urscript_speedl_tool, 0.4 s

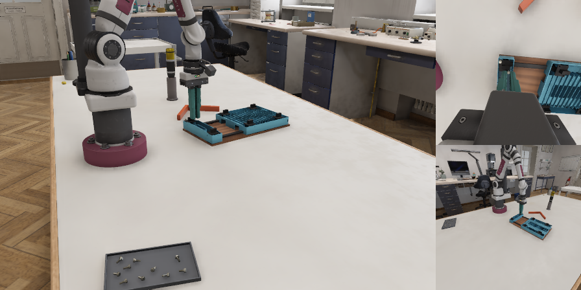R -73 369 1159, 0 100 0, 82 0 57, 6. Camera 1186, 0 38 93, 100 0 0

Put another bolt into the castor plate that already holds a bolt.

speedl(in_tool([0.000, 0.000, 0.007, 0.00, 0.00, 0.00]), a=5)
rq_move(244)
